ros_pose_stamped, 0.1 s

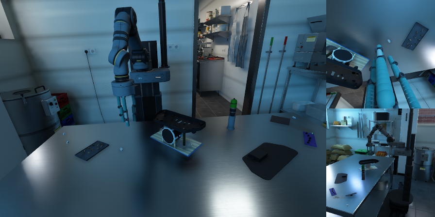R 590 -56 179, -1 0 -100, 53 -85 0, 48. Base. Camera 1293 96 512, -93 3 -37, 5 100 -5
pose: {position: {x: 0.5905, y: -0.0565, z: 0.1787}, orientation: {x: 0.961, y: 0.277, z: -0.003, w: 0.000}}
gripper: {position: 0.0484}
base: {forward: 0.0000, left: 0.0000, turn_left: 0.000}

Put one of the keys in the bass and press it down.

pose: {position: {x: 0.5903, y: -0.0819, z: 0.1361}, orientation: {x: 0.923, y: 0.384, z: -0.001, w: 0.000}}
gripper: {position: 0.0441}
